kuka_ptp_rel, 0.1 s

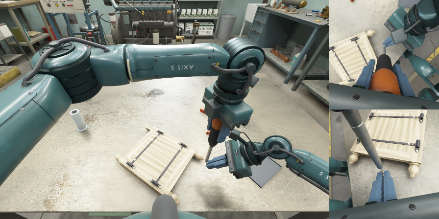R joints 16 57 -37 113 -90 55 -53, 385 -160 93, 13 71 -69, 99 -17 0, 2. L joints 97 -9 -88 78 -84 91 19, 386 -142 265, 1 -1 -100, -93 -37 0, 37. Torso joints 408. Base. Head 0 41. Camera 114 0 584, 75 0 -66, 0 -100 0

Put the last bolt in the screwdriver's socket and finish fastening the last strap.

R: PTP_REL {A1 0.01, A2 0.21, A3 0.12, A4 0.27, A5 0.10, A6 0.04, A7 0.17}
R: GRIP(0.0)
L: PTP_REL {A1 -0.12, A2 0.26, A3 -0.02, A4 0.34, A5 -0.12, A6 -0.50, A7 2.26}
L: GRIP(27.3)
